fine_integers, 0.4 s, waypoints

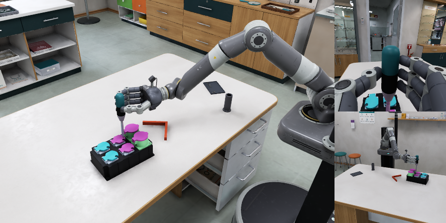R 655 597 268, 30 95 0, 95 -30 0, 29, tips 0 -28 175, 30 25 178, 0 25 178, -30 25 178. Base. Camera -129 1197 915, 55 -61 -57, -74 -67 1
65472,59670,26773,-14319,-10466,-14310,2941,0,-2782,17525,3034,2468,17772,0,2489,17772,-3035,2503,17786,0,0,0

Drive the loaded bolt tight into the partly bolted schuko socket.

65468,59597,26045,-14317,-10470,-14303,1484,0,-351,16604,3034,1146,17380,0,1063,17382,-3034,976,17307,-3,1,1
